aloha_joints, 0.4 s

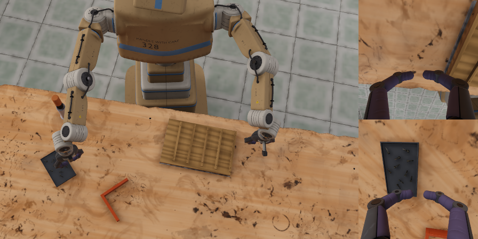R joints 104 14 -144 25 -71 44 -16, 557 -423 53, 6 -10 -99, -52 85 -11, 19, tips 0 -18 130, 0 18 131. L joints 114 19 -143 49 -69 45 -154, 510 382 63, -7 1 -100, -3 -100 0, 17, tips 0 17 130, 0 -16 130. Torso joints 369. Base. Camera 1046 -24 1742, -36 4 -93, 5 100 2
[1.982, 0.336, -2.504, 0.855, -1.201, 0.790, -2.684, 0.13, 0.000, 0.017, 0.130, 0.000, -0.016, 0.130, 1.810, 0.242, -2.520, 0.430, -1.237, 0.773, -0.275, 0.15, 0.000, -0.018, 0.130, 0.000, 0.018, 0.131, 0.369, 0.000, 0.000, 0.000]

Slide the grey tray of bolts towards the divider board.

[1.982, 0.336, -2.504, 0.855, -1.201, 0.790, -2.683, 0.13, 0.000, 0.017, 0.130, 0.000, -0.016, 0.130, 1.806, 0.255, -2.481, 0.433, -1.253, 0.735, -0.293, 0.15, 0.000, -0.018, 0.130, 0.000, 0.018, 0.131, 0.369, 0.000, 0.000, 0.000]
